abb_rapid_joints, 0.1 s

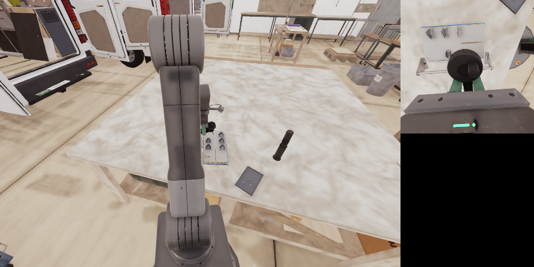R joints 4 33 93 -4 55 -83, 512 -111 188, -1 -6 -100, -99 15 0, 22. Torso joints 449. Base. Camera -86 -11 736, 73 -10 -68, -13 -99 0
MoveAbsJ [4.1,32.8,92.6,-4.0,54.8,-83.2], vmax, fine, tool0;
g_MoveTo 21.7;
Set_torso [448.5];
Set_base [0.0,0.0,0.0];

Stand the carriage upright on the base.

MoveAbsJ [9.8,33.1,89.5,3.9,57.1,-92.2], vmax, fine, tool0;
g_MoveTo 0.3;
Set_base [0.1,0.2,0.0];
